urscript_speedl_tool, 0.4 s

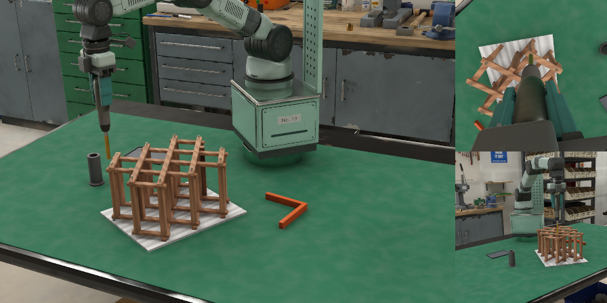R -335 536 1606, -1 100 -1, -61 0 79, 34. Camera 896, -1 40 92, 100 3 0

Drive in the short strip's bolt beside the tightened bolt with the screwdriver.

speedl(in_tool([-0.017, 0.000, 0.015, 0.00, 0.03, 0.00]), a=5)
rq_move(255)
